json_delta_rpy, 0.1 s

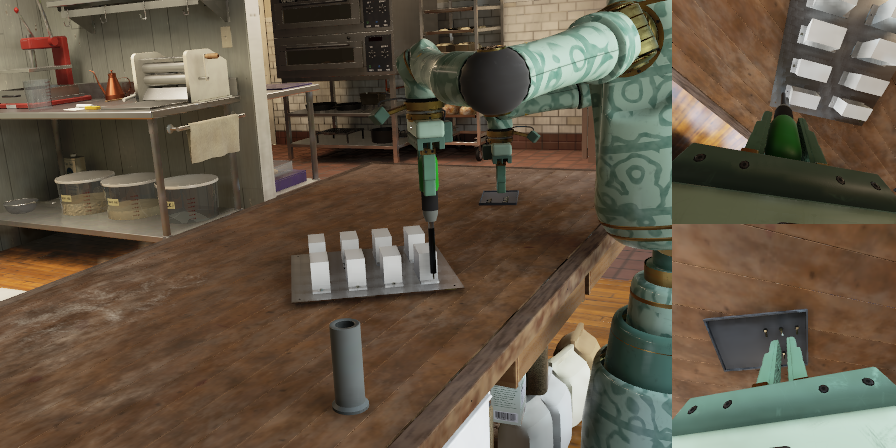R 479 -338 39, 0 0 -100, -41 91 0, 10. L 371 335 191, 0 1 -100, 57 -82 -1, 34. Base. Camera -202 1546 476, 52 -82 -25, -85 -52 -7

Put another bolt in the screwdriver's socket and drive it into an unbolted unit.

{"left": {"grip": 0.01}}
